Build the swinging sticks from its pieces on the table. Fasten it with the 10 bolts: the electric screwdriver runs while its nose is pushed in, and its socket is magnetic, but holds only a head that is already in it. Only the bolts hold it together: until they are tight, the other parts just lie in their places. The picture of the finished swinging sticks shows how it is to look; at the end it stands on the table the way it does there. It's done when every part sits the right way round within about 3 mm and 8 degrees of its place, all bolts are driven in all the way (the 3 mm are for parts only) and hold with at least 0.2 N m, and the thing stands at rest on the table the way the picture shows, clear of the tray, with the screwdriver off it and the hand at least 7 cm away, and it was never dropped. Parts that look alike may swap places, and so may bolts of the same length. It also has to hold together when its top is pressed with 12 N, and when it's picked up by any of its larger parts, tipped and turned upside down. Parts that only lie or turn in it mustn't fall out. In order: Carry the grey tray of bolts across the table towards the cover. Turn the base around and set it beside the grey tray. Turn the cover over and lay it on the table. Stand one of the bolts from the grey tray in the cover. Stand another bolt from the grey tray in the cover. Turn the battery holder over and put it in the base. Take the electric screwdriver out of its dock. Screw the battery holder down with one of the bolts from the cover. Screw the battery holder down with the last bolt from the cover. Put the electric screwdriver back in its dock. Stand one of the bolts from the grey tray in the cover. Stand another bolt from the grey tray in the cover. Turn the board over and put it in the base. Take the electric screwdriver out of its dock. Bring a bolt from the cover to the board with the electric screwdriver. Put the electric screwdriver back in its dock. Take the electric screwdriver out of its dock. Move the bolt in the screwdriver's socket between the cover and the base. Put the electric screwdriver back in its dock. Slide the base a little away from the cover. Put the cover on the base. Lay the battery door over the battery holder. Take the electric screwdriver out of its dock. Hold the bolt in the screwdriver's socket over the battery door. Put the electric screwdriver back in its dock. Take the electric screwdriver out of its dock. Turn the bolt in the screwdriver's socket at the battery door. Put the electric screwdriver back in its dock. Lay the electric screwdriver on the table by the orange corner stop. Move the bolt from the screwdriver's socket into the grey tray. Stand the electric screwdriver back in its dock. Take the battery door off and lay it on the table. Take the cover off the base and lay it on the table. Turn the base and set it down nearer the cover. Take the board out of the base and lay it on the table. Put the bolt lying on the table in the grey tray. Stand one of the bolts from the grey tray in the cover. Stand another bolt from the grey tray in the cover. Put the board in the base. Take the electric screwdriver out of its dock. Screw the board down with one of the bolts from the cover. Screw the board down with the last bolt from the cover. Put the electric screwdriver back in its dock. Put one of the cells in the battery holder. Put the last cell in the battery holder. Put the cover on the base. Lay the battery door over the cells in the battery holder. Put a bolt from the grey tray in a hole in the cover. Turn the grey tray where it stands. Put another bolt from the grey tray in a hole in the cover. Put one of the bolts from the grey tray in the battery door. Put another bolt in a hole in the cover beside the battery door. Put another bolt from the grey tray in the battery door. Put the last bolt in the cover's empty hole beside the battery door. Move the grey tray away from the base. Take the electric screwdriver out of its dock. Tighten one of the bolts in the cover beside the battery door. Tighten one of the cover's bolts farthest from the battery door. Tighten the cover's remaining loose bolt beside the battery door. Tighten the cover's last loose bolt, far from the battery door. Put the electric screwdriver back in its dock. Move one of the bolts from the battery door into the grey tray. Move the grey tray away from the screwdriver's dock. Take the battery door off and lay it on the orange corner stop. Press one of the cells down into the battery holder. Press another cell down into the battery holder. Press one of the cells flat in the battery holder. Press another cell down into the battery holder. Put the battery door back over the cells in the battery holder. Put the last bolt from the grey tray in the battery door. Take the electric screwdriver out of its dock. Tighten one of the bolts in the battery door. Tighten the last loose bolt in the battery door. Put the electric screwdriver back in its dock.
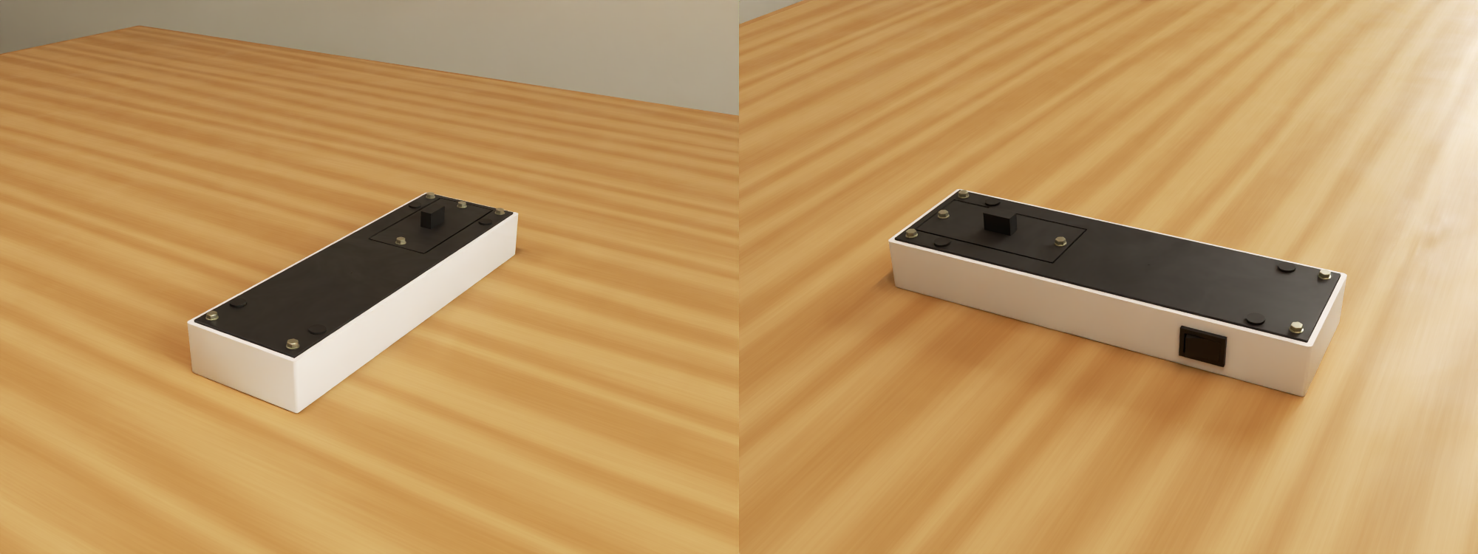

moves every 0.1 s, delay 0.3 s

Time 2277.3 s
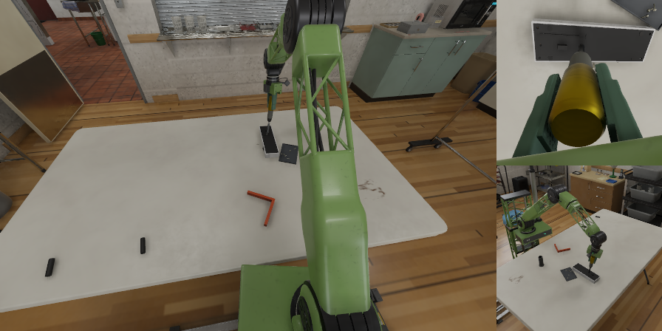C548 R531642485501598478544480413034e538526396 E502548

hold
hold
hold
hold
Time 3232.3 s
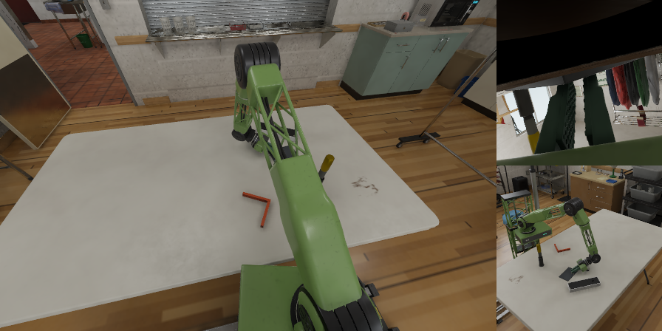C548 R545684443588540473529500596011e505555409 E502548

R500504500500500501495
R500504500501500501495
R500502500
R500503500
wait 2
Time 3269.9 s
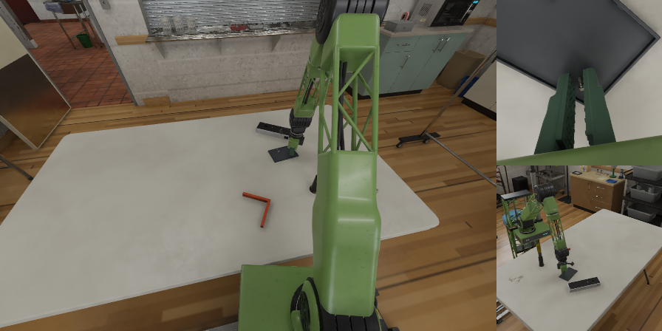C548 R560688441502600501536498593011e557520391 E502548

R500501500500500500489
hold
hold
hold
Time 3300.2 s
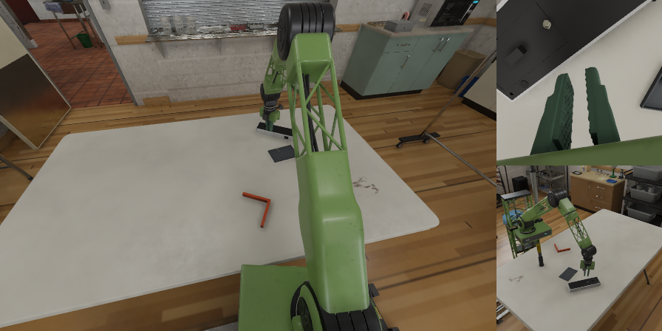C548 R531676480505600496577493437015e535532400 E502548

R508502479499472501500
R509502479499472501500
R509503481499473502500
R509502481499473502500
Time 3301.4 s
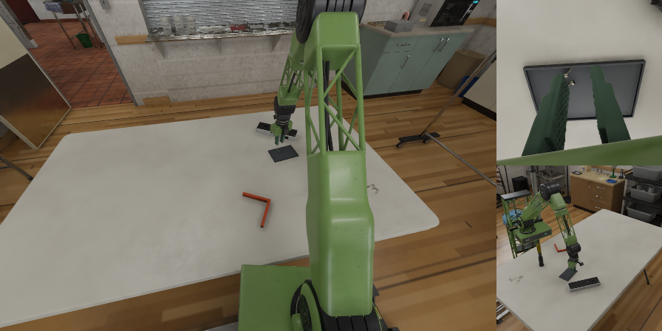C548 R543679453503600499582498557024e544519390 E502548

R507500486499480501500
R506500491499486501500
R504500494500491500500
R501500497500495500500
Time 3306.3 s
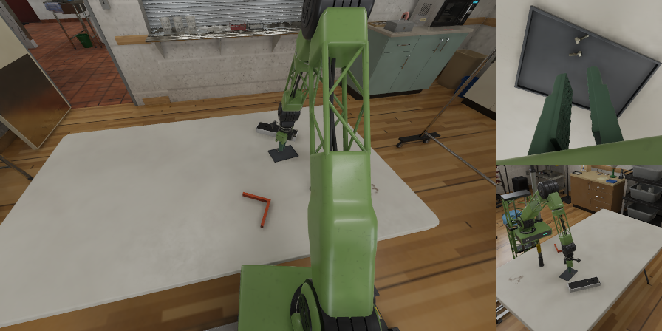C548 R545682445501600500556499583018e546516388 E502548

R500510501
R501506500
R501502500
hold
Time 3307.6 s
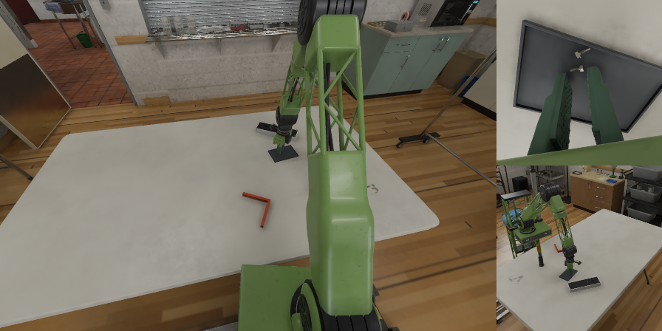C548 R544687445501600500559499580018e545520392 E502548

R500503500
R500502500
R500501500500500500482
R500500500
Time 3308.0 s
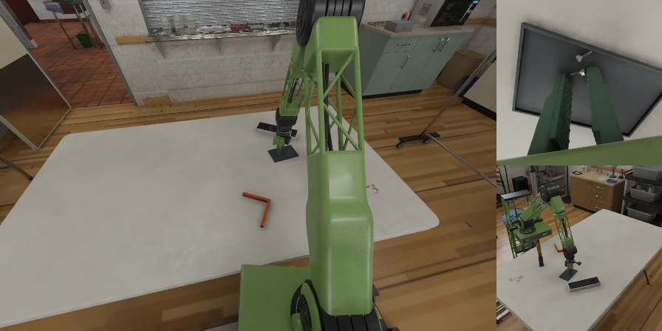C548 R544689445501600500559499580018e545521393 E502548

hold
hold
hold
hold
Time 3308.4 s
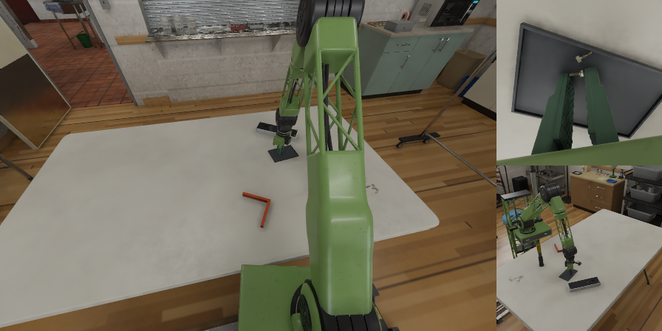C548 R544689445501600500559499580014e545522393 E502548

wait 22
R500493500
R499481500
R500475499500504500500
R503479498500510500500
R505489496500517500500
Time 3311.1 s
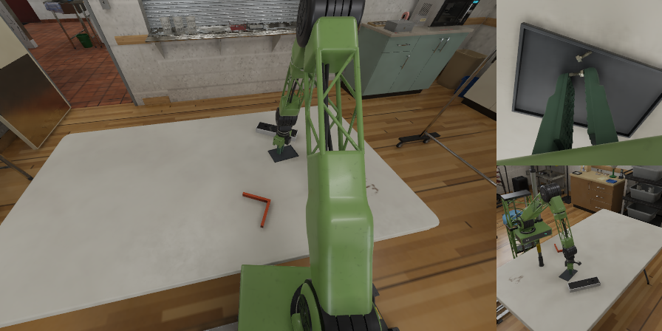C548 R544688445501600500559499580013e545521392 E502548

R506498496500524500500
R506505496500527500500
R506507495500528500500
R506505495500526500500
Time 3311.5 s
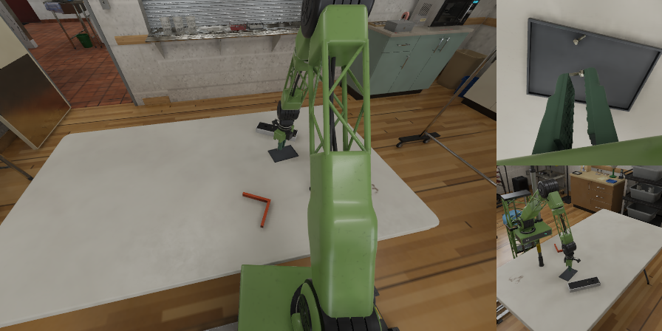C548 R544679444501600500571499570013e546515387 E502548

R506504496500521500500
R505506498500515500500
R502507498500509500500
R501509499500504500500
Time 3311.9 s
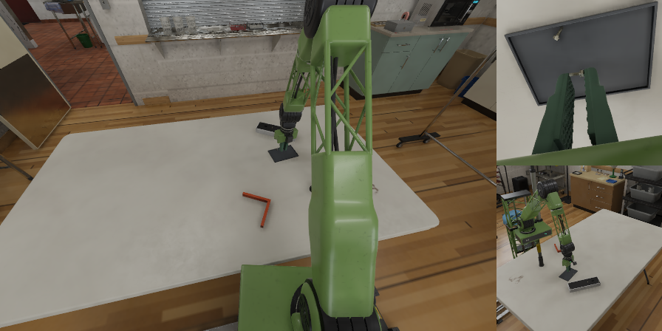C548 R547682442501600499593499536013e548516388 E502548

R500511500
R500511500
R500508500
R500504500
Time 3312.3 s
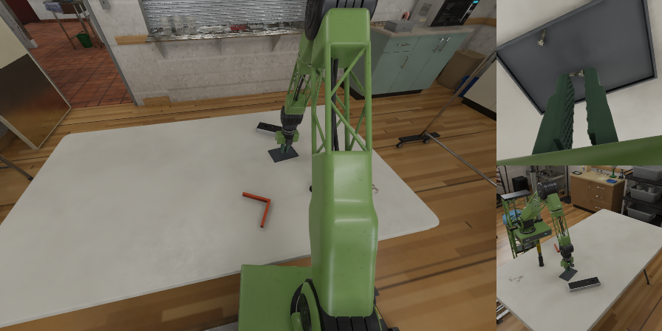C548 R548685442501600499598500520013e549517389 E502548

R500502499500501500500
hold
hold
hold
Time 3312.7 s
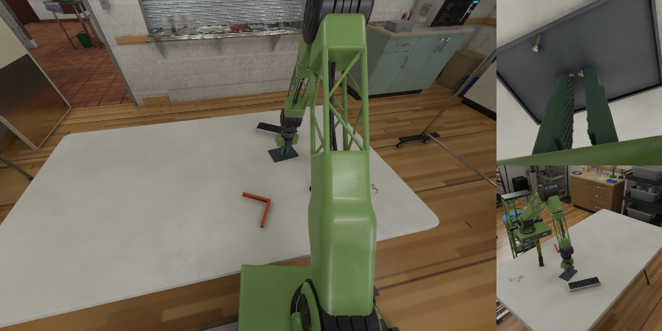C548 R548688442501600499598500520013e549520391 E502548

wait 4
R500500500500500500514
R500500500500500500506
hold
hold
hold
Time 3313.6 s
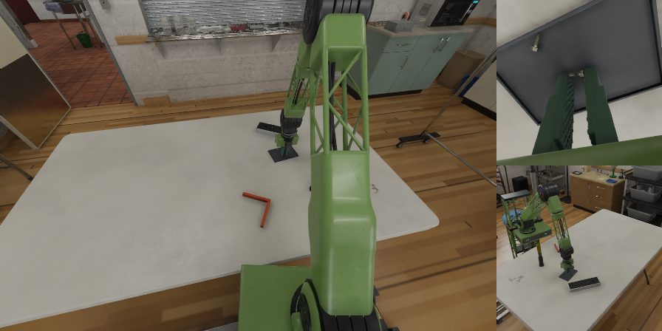C548 R548689441501600499598500519015e549520391 E502548

R500491500
R500480500500501500500
R500480500499506504500
R498490501498514510500
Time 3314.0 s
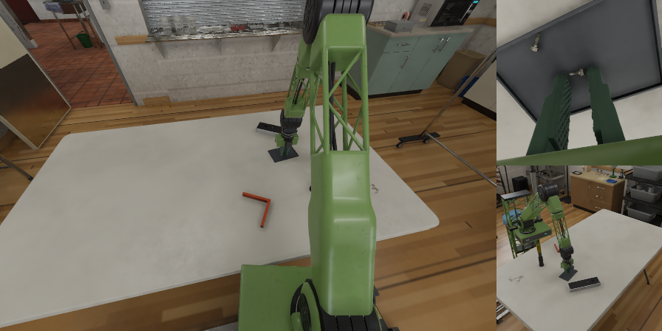C548 R548689441501600499598500519019e549520391 E502548

R497497502496519514500
R497499501495521515500
R497501501493522515500
R497501500492523516500
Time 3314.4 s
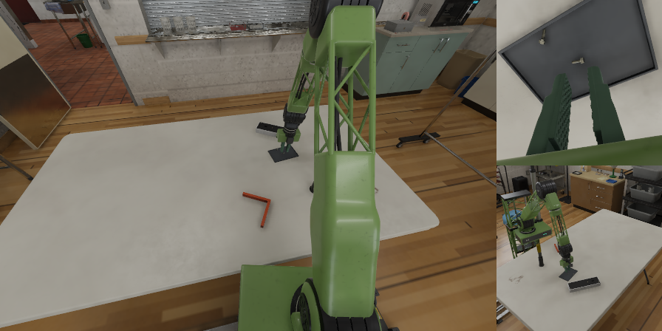C548 R548682441493600498599507509019e551516387 E502548

R497501501491522516500
R497501501489521515505
R496500501488521515500
R497500500487521515500
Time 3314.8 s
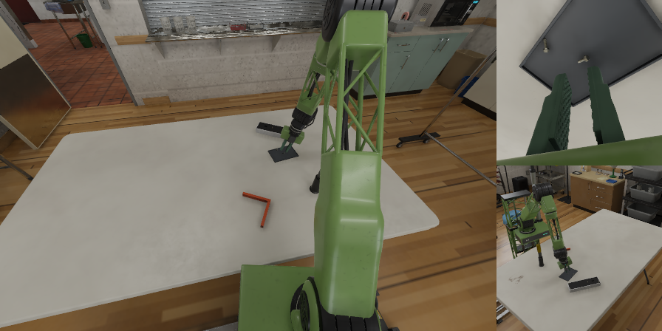C548 R547681442470595495592528474019e561519390 E502548

R497500500485519515500
R498499501484518515500
R498498501483518515500
R498498501482517514500
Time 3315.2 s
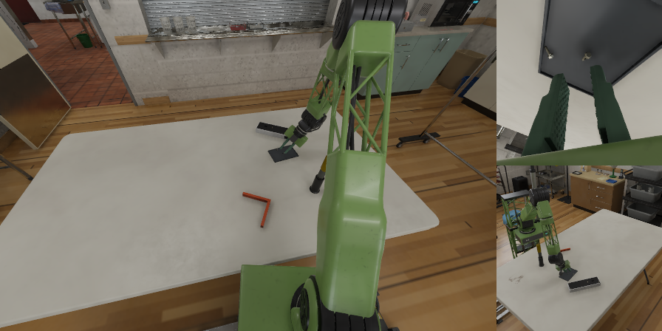C548 R545681442447584492571539441024e570525394 E502548

R498499501481515514500
R499498501480514514500
R499498500480513513500
R499499500482511512500
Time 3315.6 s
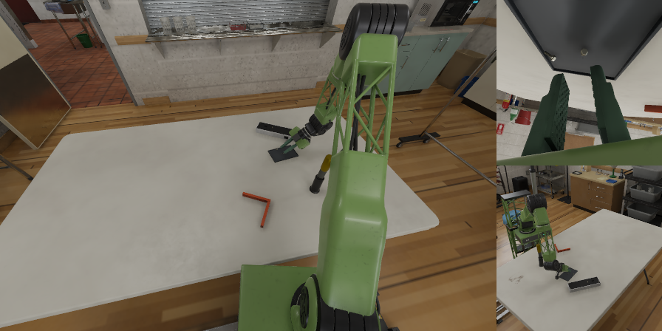C548 R544680443427568490542532415024e579533399 E502548

R500500501485508510500
R499499501489505507500
R499499500494503504500
R500499500498501502500
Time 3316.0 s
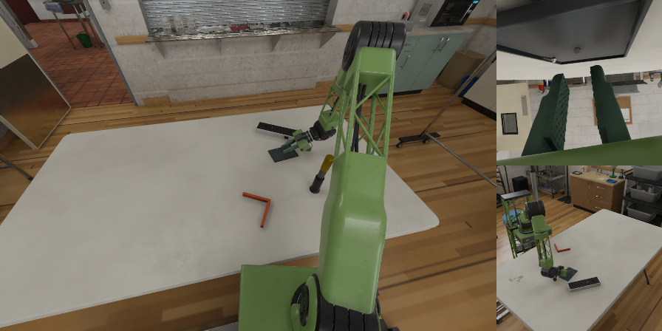C548 R544680443413549488520511403024e586543403 E502548

R500499500499500501500
hold
hold
hold
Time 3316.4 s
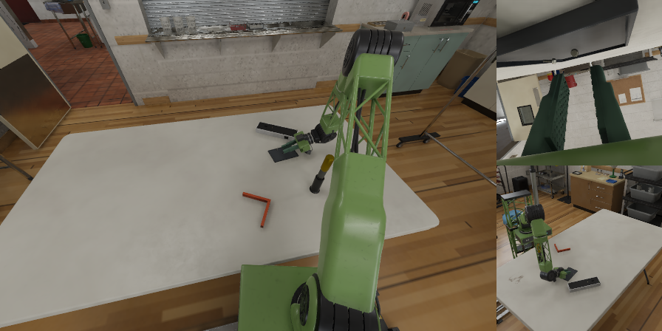C548 R543679444410541488514502401024e588546405 E502548

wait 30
R500502500500500500493
R501505499500501500500
R501507498500501500487
R501508498500501500500
R500508499
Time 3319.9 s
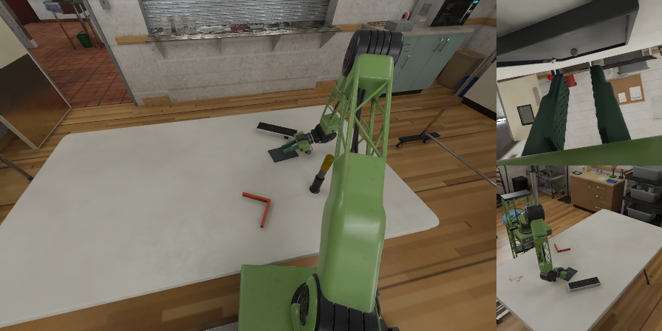C548 R543679444409540488514501401024e588547406 E502548

R500506499500501500500
R500504500
R500504500
R500503500
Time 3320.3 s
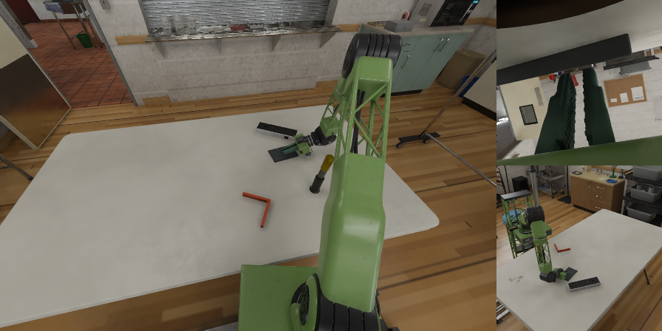C548 R544683443409540489513501401011e589549407 E502548

R500501500
R500501500500500500489
hold
hold
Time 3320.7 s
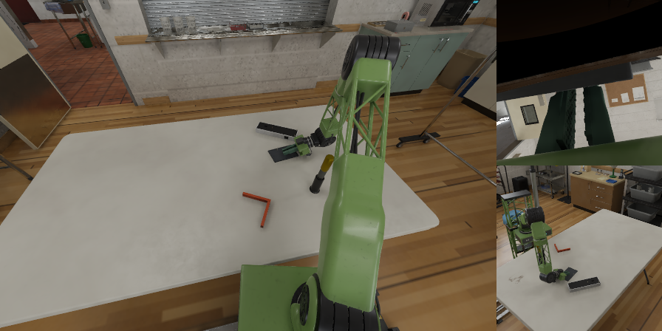C548 R544684443409540490512501401011e589550407 E502548

hold
hold
hold
hold
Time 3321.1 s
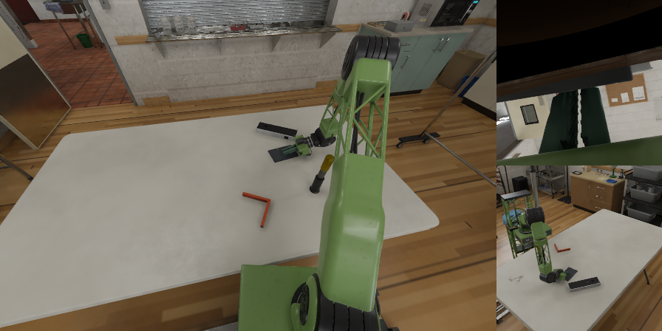C548 R544684443409540489512501401006e589550407 E502548

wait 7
R500499500
R499491501500500499500
R497483505501500496500
R491485517502500489500
R483492530502500481500
R479497537503500475500
R479498541504500473500
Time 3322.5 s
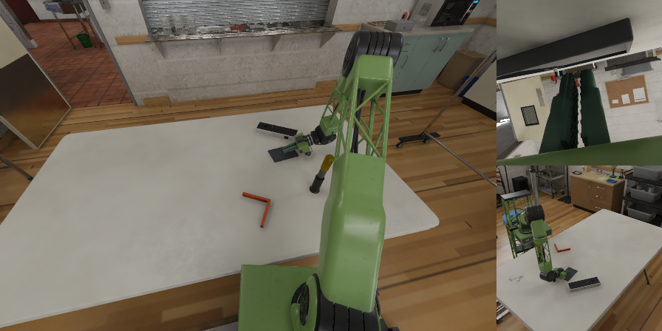C548 R543680444410543490512502401006e588546405 E502548

R479498543503500473500
R479496543503500472500
R480495541504500473500
R481495540504500474500
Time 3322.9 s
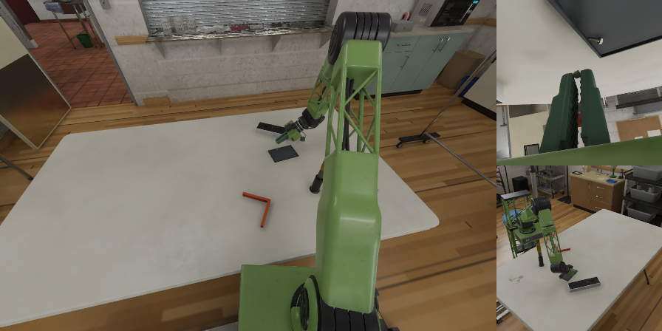C548 R535678459429570491513501401006e570535402 E502548

R483496539504500475500
R484496537504500476500
R484495536504500477500
R484494536504500478500
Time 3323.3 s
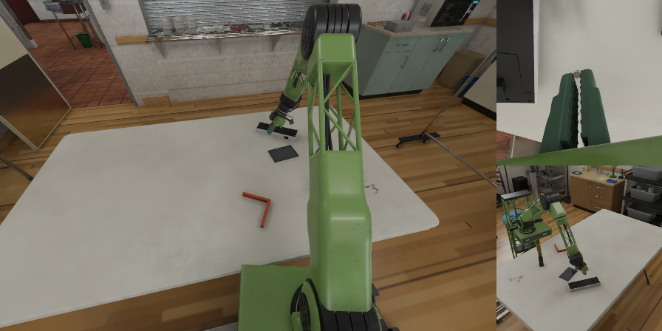C548 R526676477462592494513499401006e549532401 E502548

R486494532503500480500
R490495524502501484500
R495498515502500490500
R499500507501500495500
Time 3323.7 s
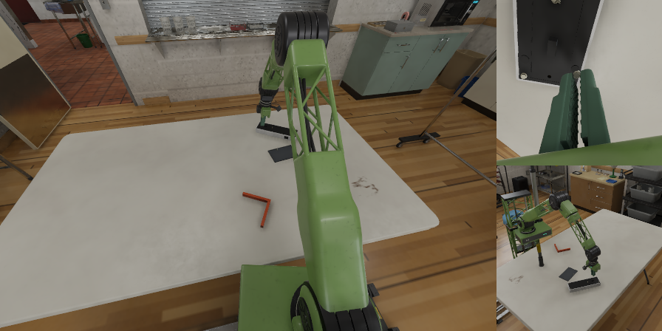C548 R519674493495600499513500401006e532537404 E502548

R501500502
hold
R500500500
hold
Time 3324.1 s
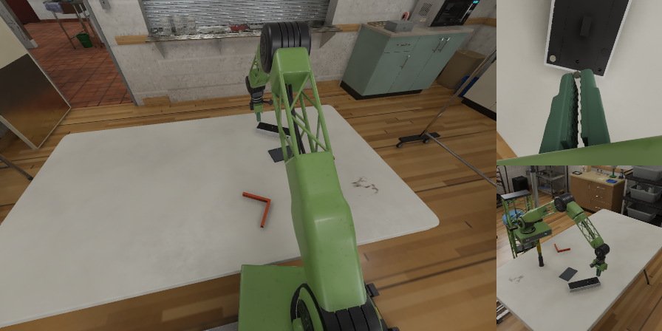C548 R516672500511599501512500401006e524542406 E502548

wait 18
R500504500
R501509500500499500500
R501512499
R501511498
R500510499
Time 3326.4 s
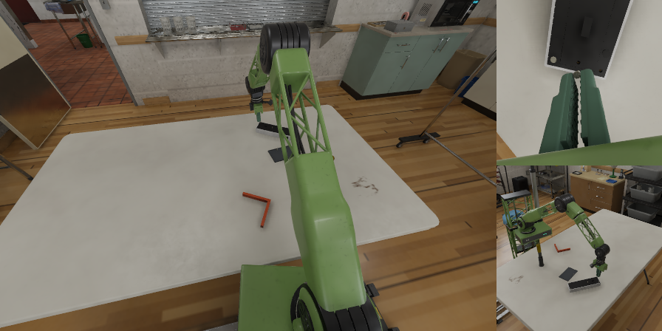C548 R516674500511599501513500401006e524543406 E502548

R499509499
R499506499
R500503500
hold
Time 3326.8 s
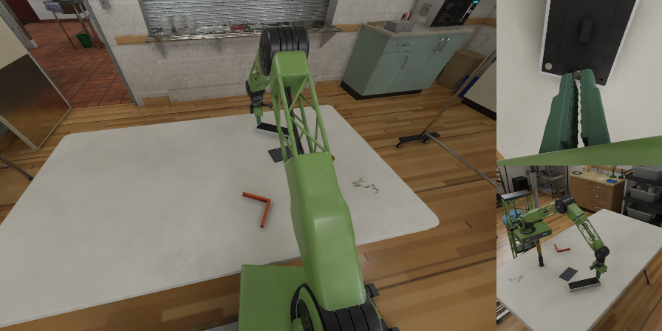C548 R516678500511599501513500401006e524545407 E502548

hold
hold
hold
hold
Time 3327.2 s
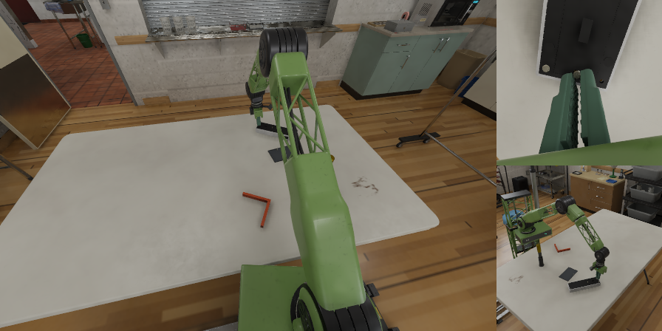C548 R516680500511599501513500401006e523546408 E502548

hold
hold
hold
hold
hold
R500500501
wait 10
R500501500
R501503500
R501504499
R500502499
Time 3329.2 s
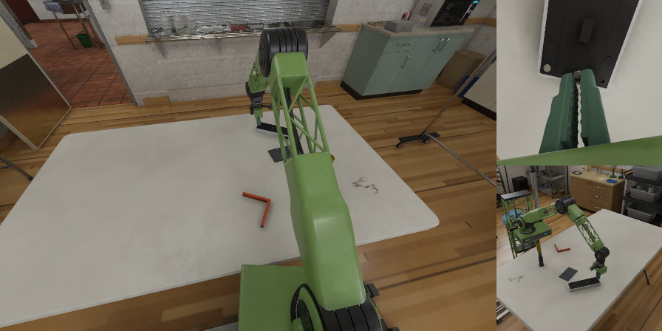C548 R516680500511599501513500401006e523546408 E502548

R500502500
hold
hold
hold
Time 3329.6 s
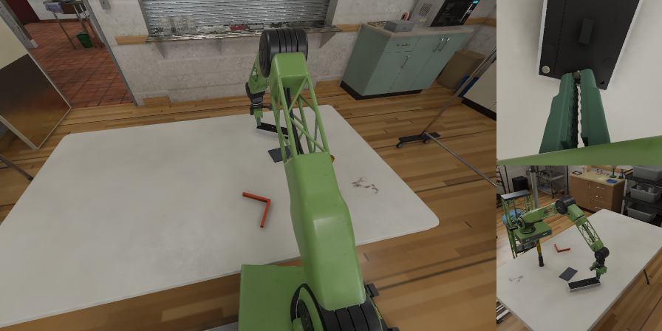C548 R516680500511599501513500401006e523546408 E502548

hold
hold
hold
hold
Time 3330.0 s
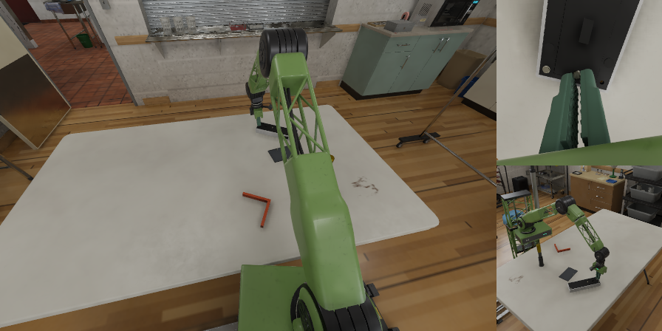C548 R517680500511599501513500401006e524546408 E502548

R500500500
R500498500
R499497501
hold
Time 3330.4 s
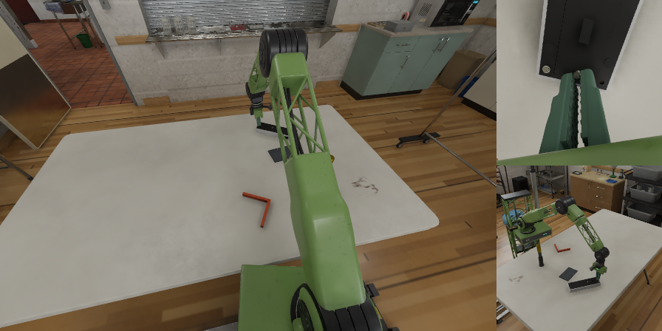C548 R517680500511599501513500401006e524546408 E502548

R499500500
R499501499
R500502499
R501504500
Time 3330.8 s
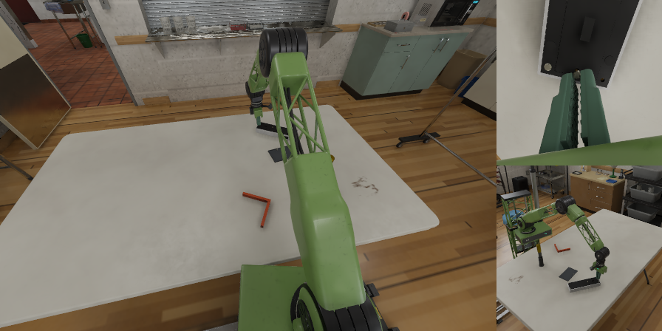C548 R516680500511599501513500401006e523546408 E502548

hold
R500502500
hold
hold
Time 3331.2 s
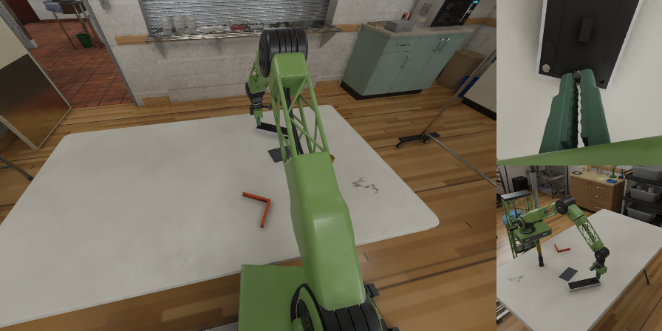C548 R516680500511599501513500401006e523546408 E502548

hold
hold
hold
hold
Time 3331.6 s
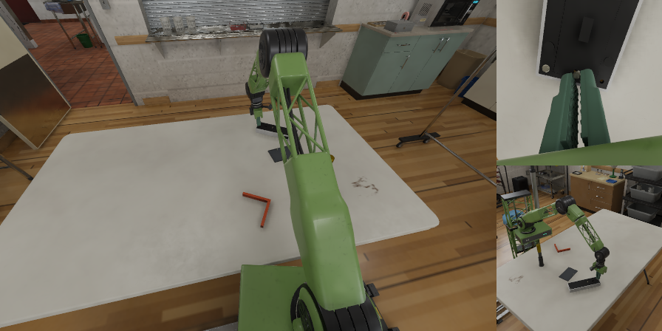C548 R516680500511599501513500401006e523546408 E502548

hold
R500501500
R500499500
R500498500
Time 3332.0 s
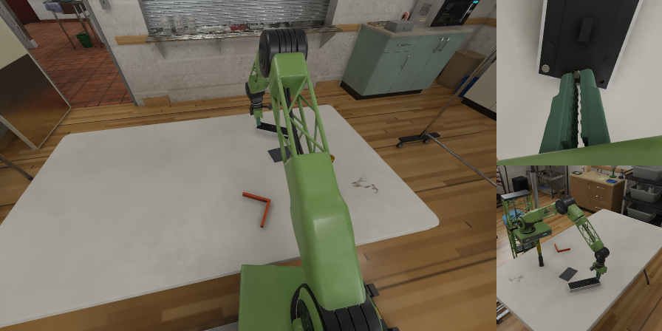C548 R516680500511599501513500401006e523546408 E502548

R501498499
hold
R501501500
R501502500
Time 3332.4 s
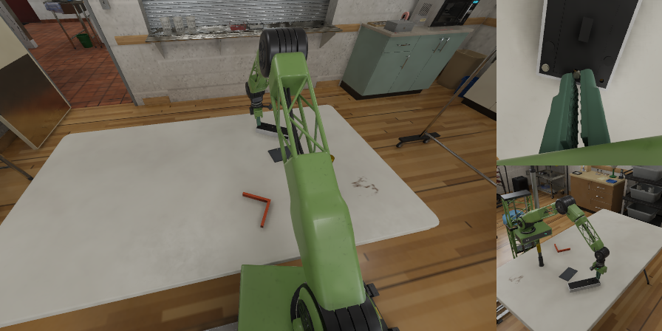C548 R516680500511599501513500401006e523546408 E502548

R500503500
R499503500
hold
R500503500
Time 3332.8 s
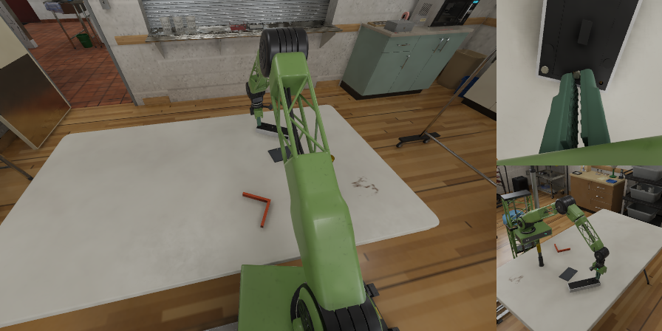C548 R517680500511599501513500401006e524546408 E502548

hold
hold
hold
hold
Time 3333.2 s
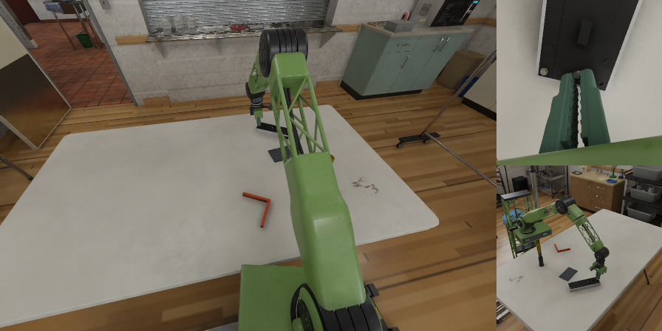C548 R517680500511599501513500401006e523546408 E502548

hold
hold
hold
R500501500
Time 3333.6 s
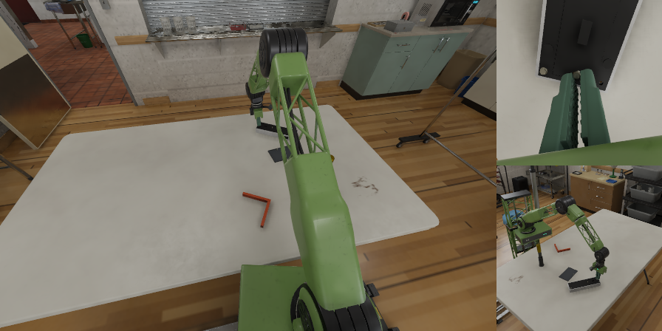C548 R517680500511599501513500401006e523546408 E502548

R500499500
R500498501
R500498502
R500500502
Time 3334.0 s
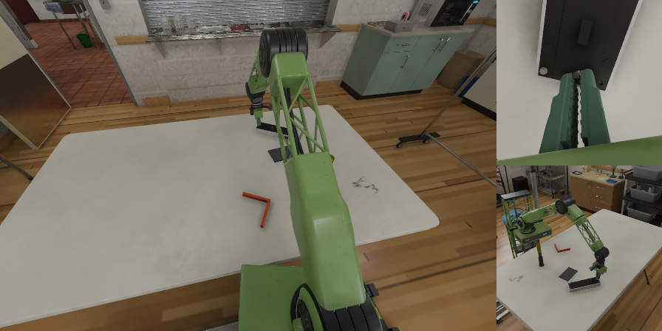C548 R517680500511599501513500401006e524546408 E502548

R499501501
R499502501
R500503501
hold
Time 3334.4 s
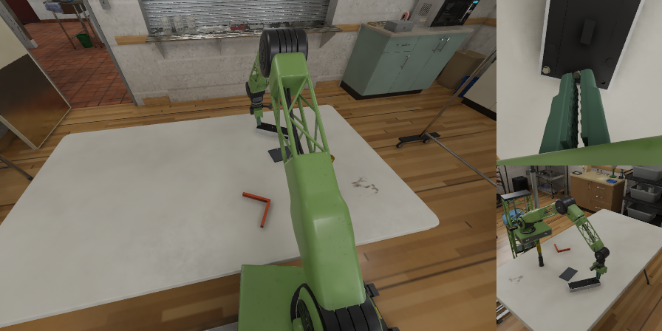C548 R516680500511599501513500401006e524546408 E502548

R500501500
hold
hold
hold
